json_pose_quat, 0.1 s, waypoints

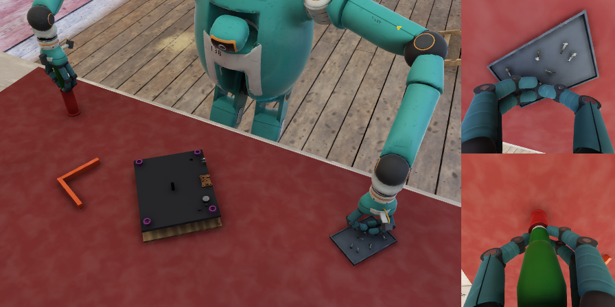R 383 -498 119, 0 0 -100, 2 100 0, 19, tips 0 -18 145, 12 20 146, -12 16 146. L 426 544 15, 0 -1 -100, 43 -90 0, 1, tips 0 9 127, 12 -9 129, -12 -9 129. Base. Camera 1147 494 918, -64 -31 -70, -44 90 1
{"right": {"position": [0.383, -0.498, 0.119], "rotation": [0.002, 0.009, 1.000, 0.002], "gripper": 0.019, "thumb": [0.000, -0.018, 0.145], "index": [0.012, 0.020, 0.146], "middle": [-0.012, 0.016, 0.146]}, "left": {"position": [0.426, 0.544, 0.015], "rotation": [0.003, 0.975, 0.220, -0.002], "gripper": 0.001, "thumb": [0.000, 0.009, 0.127], "index": [0.012, -0.009, 0.129], "middle": [-0.012, -0.009, 0.129]}, "base": [0.000, 0.000, 0.000]}

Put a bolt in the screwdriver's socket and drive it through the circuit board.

{"right": {"position": [0.382, -0.498, 0.115], "rotation": [-0.001, 0.009, 1.000, 0.003], "gripper": 0.004, "thumb": [0.000, 0.005, 0.134], "index": [0.012, 0.002, 0.139], "middle": [-0.012, -0.002, 0.139]}, "left": {"position": [0.435, 0.546, 0.008], "rotation": [0.002, 0.974, 0.225, -0.001], "gripper": 0.005, "thumb": [0.000, 0.012, 0.130], "index": [0.012, -0.011, 0.131], "middle": [-0.012, -0.010, 0.131]}, "base": [0.000, -0.001, 0.000]}
